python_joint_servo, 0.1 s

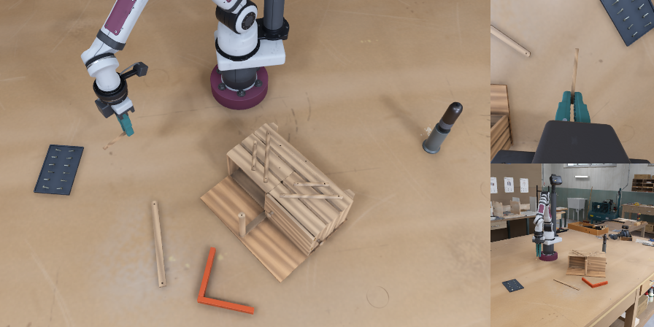R joints 53 20 109 -17 58 -12, 223 -298 164, -1 -1 -100, -82 -57 1, 5. Camera 879 -82 1090, -49 5 -87, 13 99 -1
arm.servo_j([0.920, 0.357, 1.900, -0.297, 1.019, -0.214])
arm.gripper.move(0.005)

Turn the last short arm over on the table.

arm.servo_j([0.789, 0.318, 1.956, -0.273, 1.009, -0.198])
arm.gripper.move(0.004)
